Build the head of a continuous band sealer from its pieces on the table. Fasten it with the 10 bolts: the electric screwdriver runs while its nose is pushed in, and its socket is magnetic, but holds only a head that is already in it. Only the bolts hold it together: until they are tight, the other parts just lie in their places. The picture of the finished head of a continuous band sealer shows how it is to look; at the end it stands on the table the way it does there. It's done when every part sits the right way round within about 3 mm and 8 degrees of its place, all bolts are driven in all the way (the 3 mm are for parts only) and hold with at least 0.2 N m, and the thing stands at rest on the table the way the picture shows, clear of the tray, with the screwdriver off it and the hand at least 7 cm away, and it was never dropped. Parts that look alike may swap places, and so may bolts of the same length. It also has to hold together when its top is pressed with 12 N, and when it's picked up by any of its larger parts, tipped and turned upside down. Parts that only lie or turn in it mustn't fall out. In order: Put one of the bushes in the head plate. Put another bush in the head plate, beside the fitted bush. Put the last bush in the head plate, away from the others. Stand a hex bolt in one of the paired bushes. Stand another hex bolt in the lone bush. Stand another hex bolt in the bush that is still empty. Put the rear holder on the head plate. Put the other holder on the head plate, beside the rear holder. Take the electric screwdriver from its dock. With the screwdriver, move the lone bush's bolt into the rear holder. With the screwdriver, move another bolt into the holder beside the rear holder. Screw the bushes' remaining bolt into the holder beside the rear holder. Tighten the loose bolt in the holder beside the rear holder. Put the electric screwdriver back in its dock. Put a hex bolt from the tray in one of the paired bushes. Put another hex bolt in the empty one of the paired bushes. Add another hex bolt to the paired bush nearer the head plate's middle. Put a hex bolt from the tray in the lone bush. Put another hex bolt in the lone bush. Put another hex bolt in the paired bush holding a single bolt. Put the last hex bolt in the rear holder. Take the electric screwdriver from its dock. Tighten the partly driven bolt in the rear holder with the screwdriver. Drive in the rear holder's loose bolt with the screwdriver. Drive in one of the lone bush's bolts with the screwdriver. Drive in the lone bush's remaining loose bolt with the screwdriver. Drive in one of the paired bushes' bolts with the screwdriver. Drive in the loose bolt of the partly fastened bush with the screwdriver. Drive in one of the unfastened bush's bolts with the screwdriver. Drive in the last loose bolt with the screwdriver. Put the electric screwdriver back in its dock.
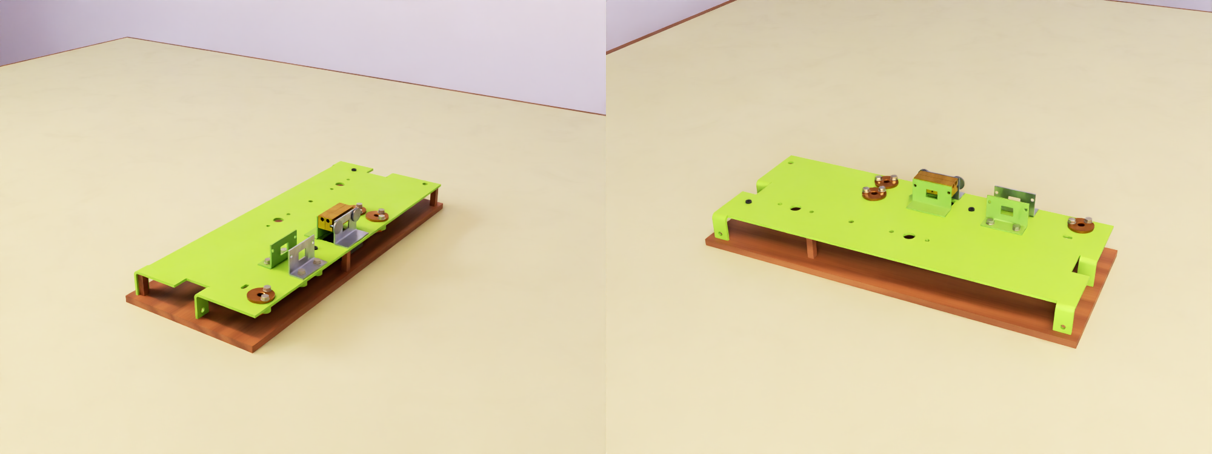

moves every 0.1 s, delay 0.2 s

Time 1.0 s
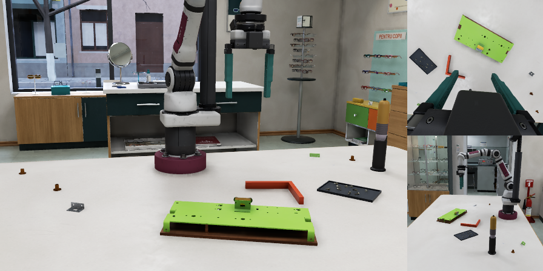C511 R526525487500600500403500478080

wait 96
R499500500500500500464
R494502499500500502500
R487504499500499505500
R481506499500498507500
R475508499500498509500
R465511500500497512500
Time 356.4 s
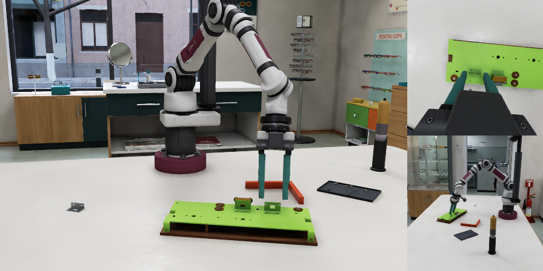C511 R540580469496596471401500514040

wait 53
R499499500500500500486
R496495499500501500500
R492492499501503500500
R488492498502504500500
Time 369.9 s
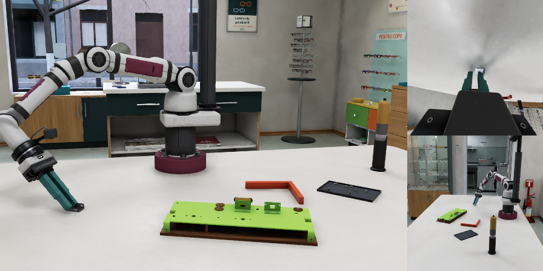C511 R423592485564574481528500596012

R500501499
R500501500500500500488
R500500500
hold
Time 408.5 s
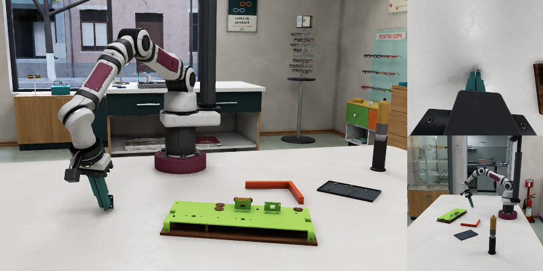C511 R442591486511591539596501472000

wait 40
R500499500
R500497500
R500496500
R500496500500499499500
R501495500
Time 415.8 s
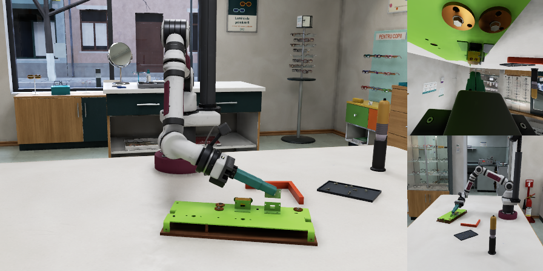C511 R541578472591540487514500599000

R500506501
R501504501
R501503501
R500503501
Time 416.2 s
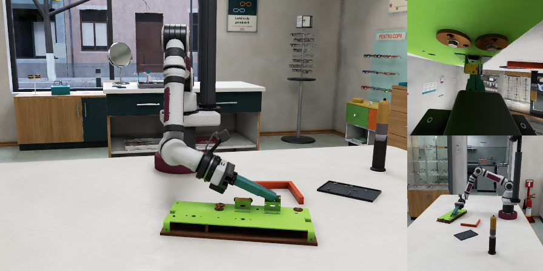C511 R542581473591540487514500599000

hold
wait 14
R500501500
R500503500
R500504500
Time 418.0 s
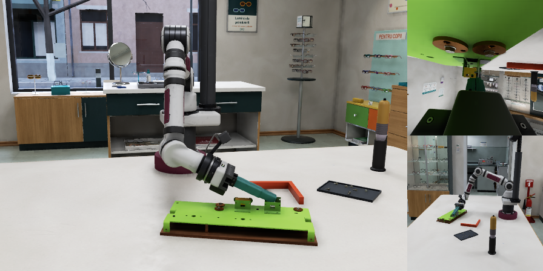C511 R542582473591540487514500599000

R500503501
hold
R500501500
hold
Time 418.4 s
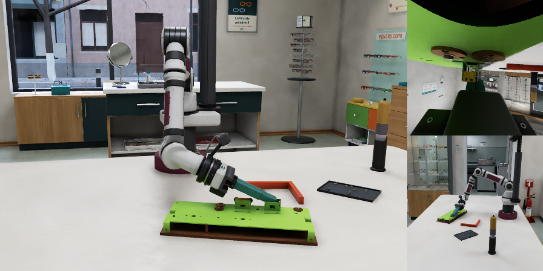C511 R542583473591540487514500599000

R500501500
hold
hold
hold
hold
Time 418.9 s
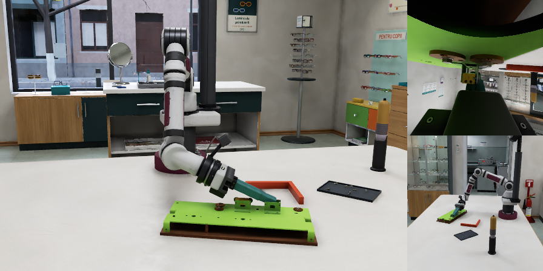C511 R542583473591540487514500599000

hold
hold
R501500500500500500514
R501500500500500500508
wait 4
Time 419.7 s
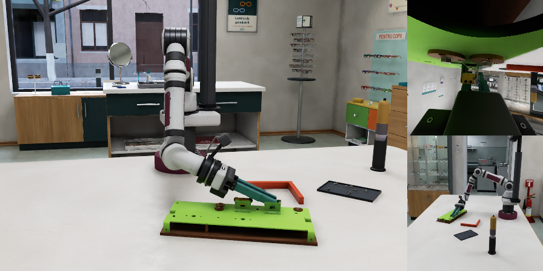C511 R542583473591540487514500599007

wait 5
R499500500
R498499500
R498497500
R497496500
R496495501
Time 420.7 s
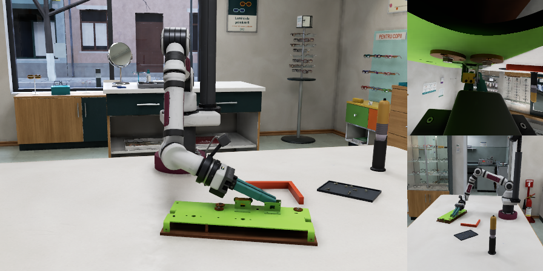C511 R541583473591540487514500599007

R495494501
R495493501
R494492500
R493492500
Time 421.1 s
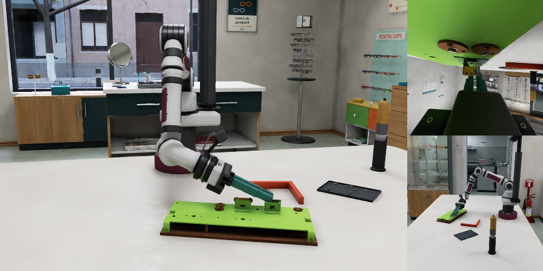C511 R539580473591540487514500599007

R494494501
R495495501
R496497500
R497498500
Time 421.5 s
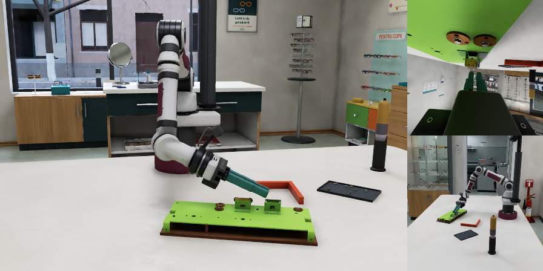C511 R537578474591540487514500599007

R499498500
hold
R500499500500500500540
R500500500499500500540
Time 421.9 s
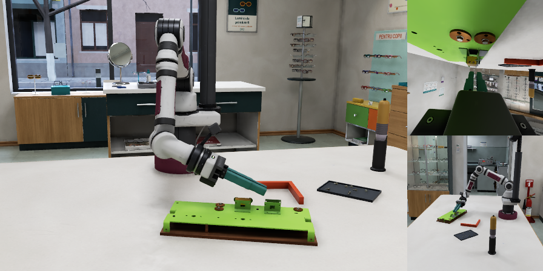C511 R536577474591540487514500599007

R500500500500500500540
R500500500500500500537
R500500500
hold
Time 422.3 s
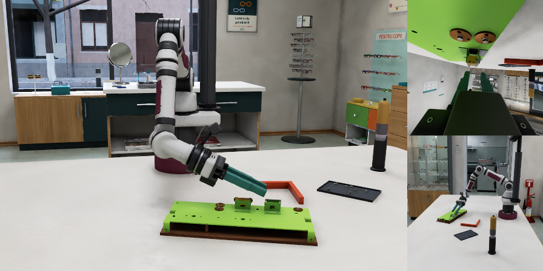C511 R536577474591540487514500599041

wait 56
R501499501500500500514
R503495503499498501500
R507491505498496502500
R511490507496493502500
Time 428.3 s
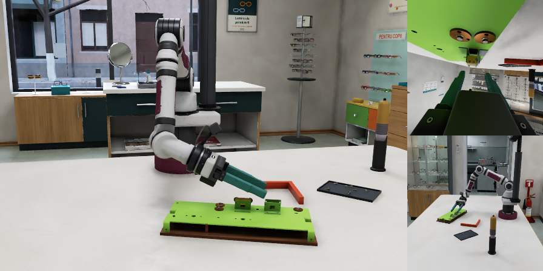C511 R536576474591540487514500599050

R514490510495490503500
R519489515492486504500
R525489520489482506500
R532489525486478507500
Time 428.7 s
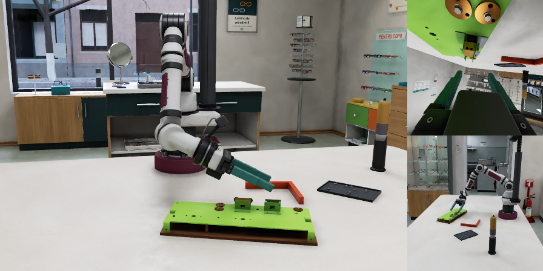C511 R541572477590544495502507600063

R536489528485474508500
R536490531484472507500
R534491532483472507500
R533491533482472506500
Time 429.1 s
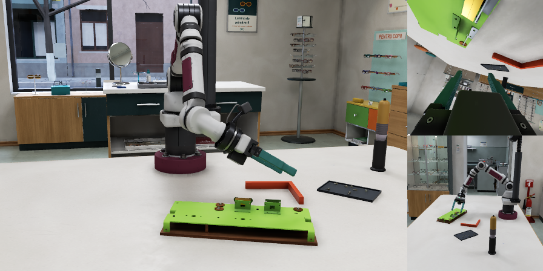C511 R553568486585552511474523594063

R532490533482472505500
R531490532482472504500
R531491531482472503500
R531492530482472503500
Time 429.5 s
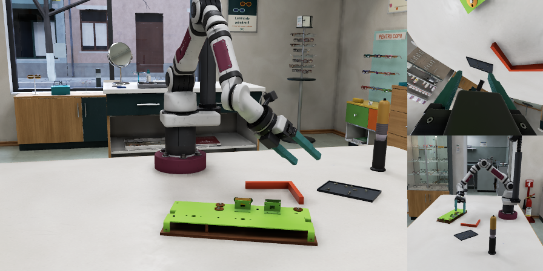C511 R568564502569566529434541563063

R531493530483473502500
R532493531482473501500
R532493533482472500500
R530492536482472500500
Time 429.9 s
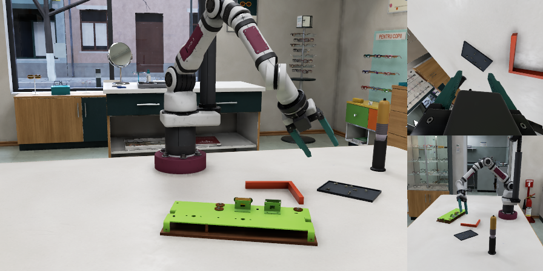C511 R581561514553578534415549520063

R529491536482472499500
R529491536482473499500
R529492537482473498500
R529492538483472497500
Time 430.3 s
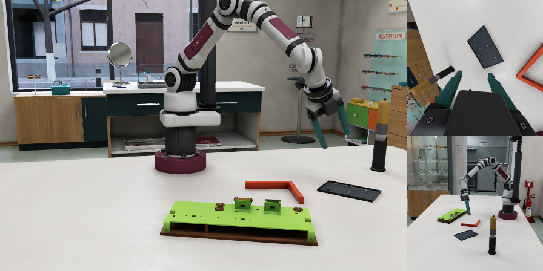C511 R594558529539587531417548472063

R529493539483472497500
R529494541483472496500
R530494541483473495500
R530495541483473495500
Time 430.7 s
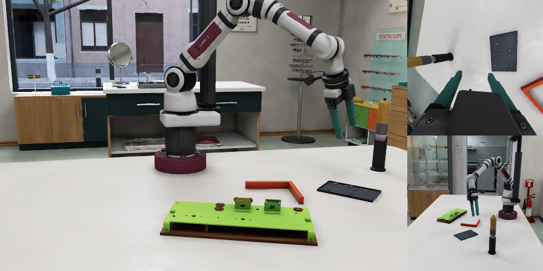C511 R606555545531593521438537431063

R530495540483473494500
R528495540483474494500
R525496538485476494500
R519497532489481495500
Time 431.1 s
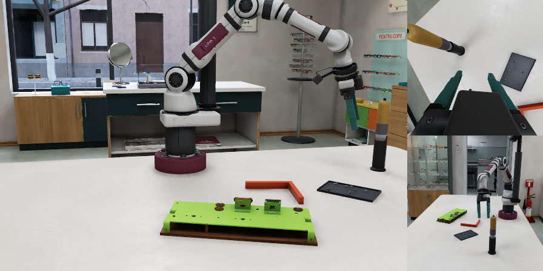C511 R617553560531594511469521407063

R514497524492486496500
R510498518494490497500
R508499513496493498500
R506499509498496498500
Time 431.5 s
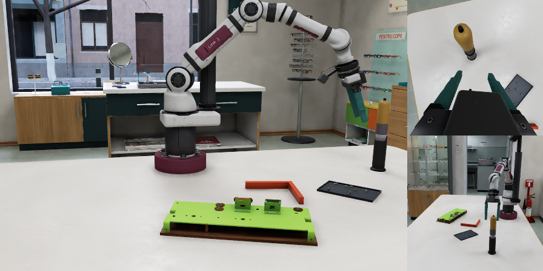C511 R626551574536593503499503400063

R503499507499497499500
hold
hold
hold
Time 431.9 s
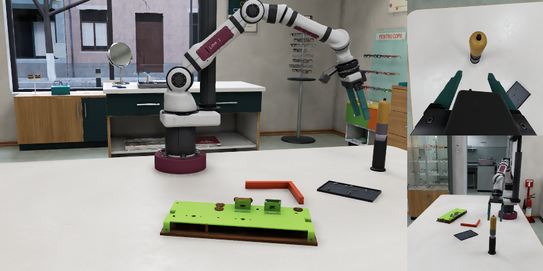C511 R628550578537593502506500400063

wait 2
R501500500
hold
R500500500
hold
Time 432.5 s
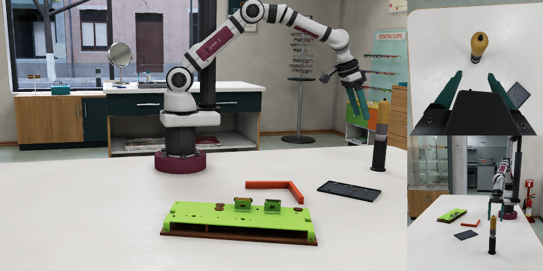C511 R628550578537593502506500400063

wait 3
R501500500500500500490
R505502500
R509504500
R513506500
R517508501
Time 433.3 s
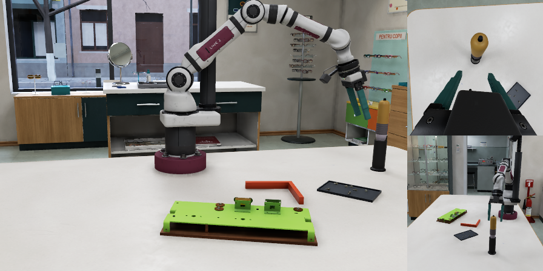C511 R629551578537593502506500400058

R522510502
R524511502
R524511501
R521510500
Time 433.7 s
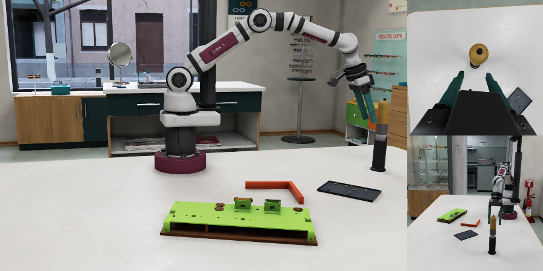C511 R637555578536593502506500400053

R515508500
R510505501
R507503501
R505502500
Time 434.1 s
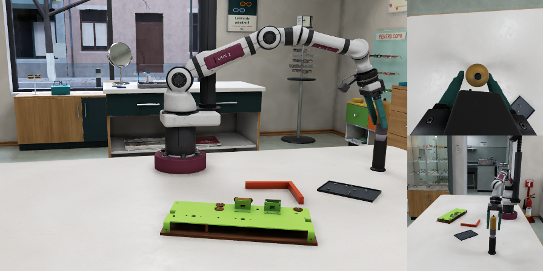C511 R644558578536593502506500400053

R504501500
hold
R501500501500500499500
hold
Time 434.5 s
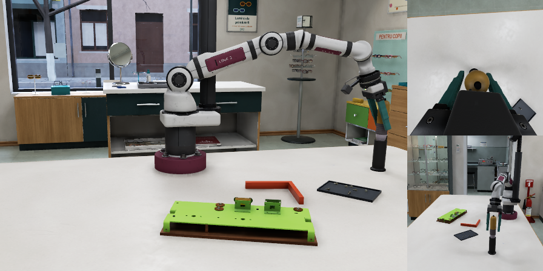C511 R646559579537593502506500400053

hold
R500499500500500500460
R500500500500500500460
R500500500500500500460
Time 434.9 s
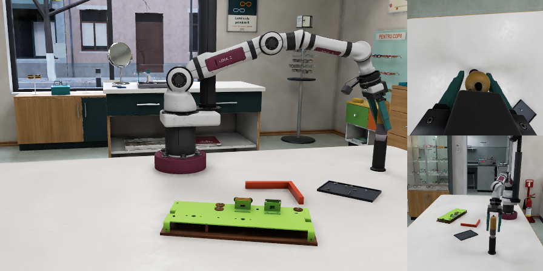C511 R646559579538593502506500400053

R500500500500500500460
R500500500500500500465
hold
hold
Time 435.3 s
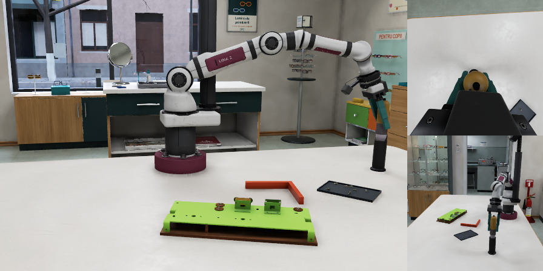C511 R646559579538593502506500400035

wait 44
R500498500
R500497500
R500495500
R500492500500500499500
R500487500
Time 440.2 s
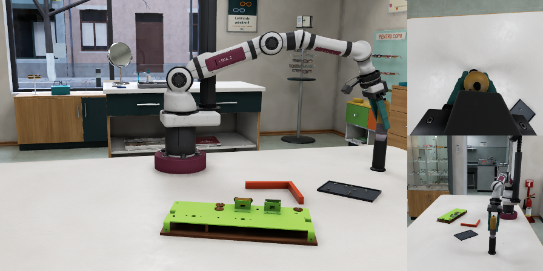C511 R646559579537593502506500400035

R499480500500500498500
R498470500500500497500
R496462500500500496500
R494453499500500496500
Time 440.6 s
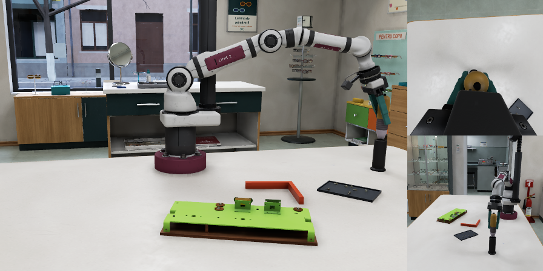C511 R646552579540592502506500400035

R491452495500502496500
R488457486500505498500
R484470475500509501500
R478486463500513503500
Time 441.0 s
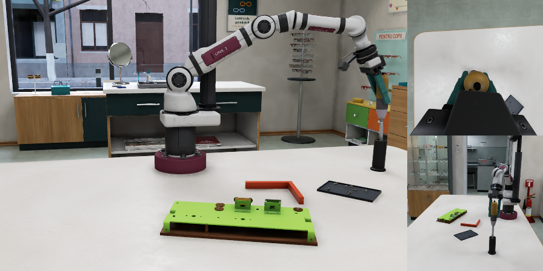C511 R643534577545589501504500400035

R474499455500515504500
R472503450500517504500
R471504450500517504500
R470504453500517504500
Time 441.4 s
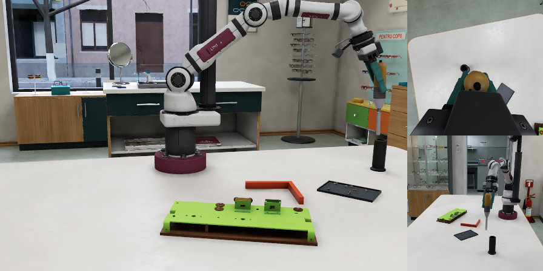C511 R634529562541591494486500401035

R468505455500517504500
R467506456500518503500
R467506456500518502500
R465507456500518502500
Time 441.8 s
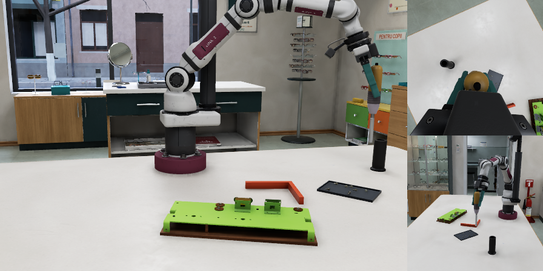C511 R622531543535593485462500407035

R465507456500518502500
R466507457500518502500
R466508458500518502500
R467508459500518502500
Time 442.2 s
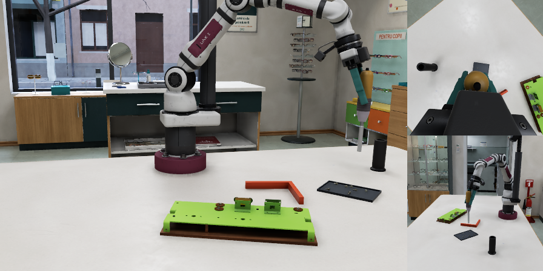C511 R608534525529593478440499420035

R467509459499518501500
R466509460499518501500
R464510460499518501500
R463510461500518500500
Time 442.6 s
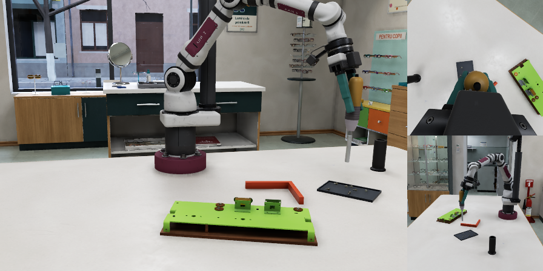C511 R594538508521593472422499437035

R462511461499518500500
R461511461499518500500
R461511462499518500500
R461512464499518500500
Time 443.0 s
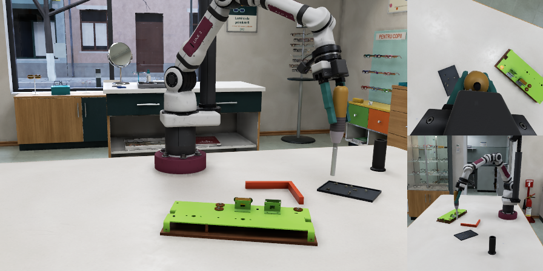C511 R581542494515593468410499456035

R464511468499516500500
R470509475499513500500
R477507481499510500500
R483506485499507500500
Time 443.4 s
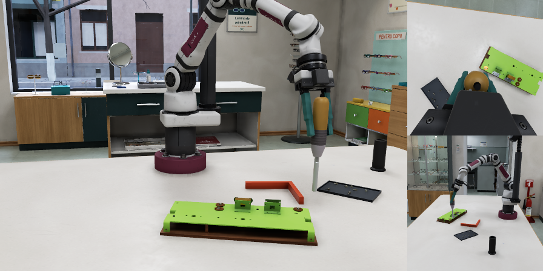C511 R564547478507593464402500481035

R487504488499506500500
R491504492500504500500
R493503494500503500500
R495502496
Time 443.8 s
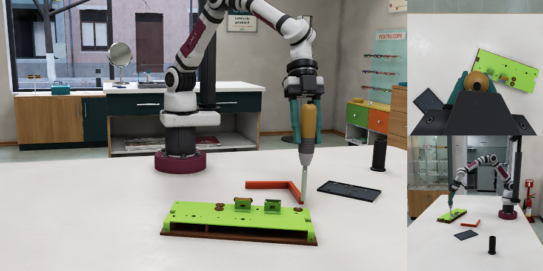C511 R558549473504593462401500490035

R496501497499502500500
R497500498
R497500499500501500500
hold
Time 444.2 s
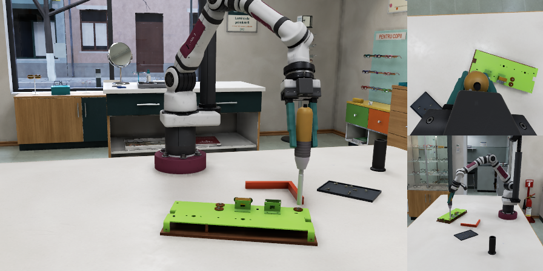C511 R555551471502593462400500493035

hold
R500499500
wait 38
R500501499
R500502498
